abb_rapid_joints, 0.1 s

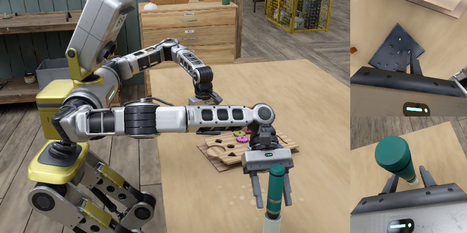R joints 112 33 -124 57 -108 90 -80, 598 -449 136, 12 -70 -71, -99 -17 0, 56. L joints 102 42 -102 106 -83 83 0, 429 156 27, 1 0 -100, -89 -45 0, 10. Torso joints 229. Base. Camera 447 -1137 691, -9 90 -43, 100 8 -4
T_ROB_R: MoveAbsJ [112.1,33.2,-123.6,57.4,-107.6,90.4,-80.0], vmax, fine, tool0;
T_ROB_R: g_MoveTo 55.9;
T_ROB_L: MoveAbsJ [101.9,41.5,-102.3,106.2,-82.7,83.5,0.0], vmax, fine, tool0;
T_ROB_L: g_MoveTo 9.9;
Set_torso [228.5];
Set_base [0.0,0.0,0.0];

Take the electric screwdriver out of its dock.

T_ROB_R: MoveAbsJ [111.9,33.1,-123.6,57.1,-107.6,90.2,-80.1], vmax, fine, tool0;
